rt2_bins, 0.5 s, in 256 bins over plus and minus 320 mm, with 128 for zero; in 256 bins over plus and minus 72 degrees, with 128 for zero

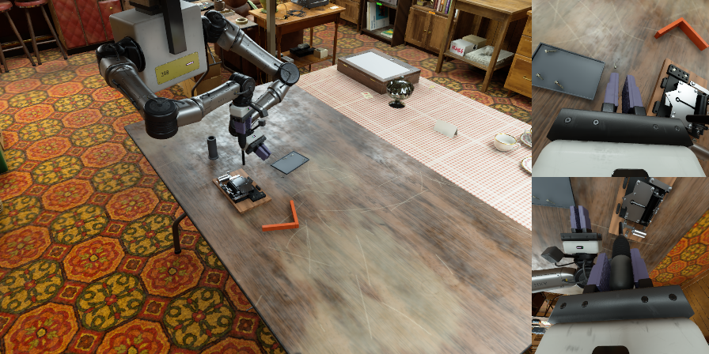R 421 18 263, -2 0 -100, 24 -97 0, 32. L 432 124 85, 87 6 -49, 9 -100 4, 10. Base. Camera 1413 -909 1083, -54 57 -62, 74 68 -2

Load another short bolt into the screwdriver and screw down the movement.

0 128 128 128 128 128 128 255 135 128 125 123 159 134 228 128 128 128
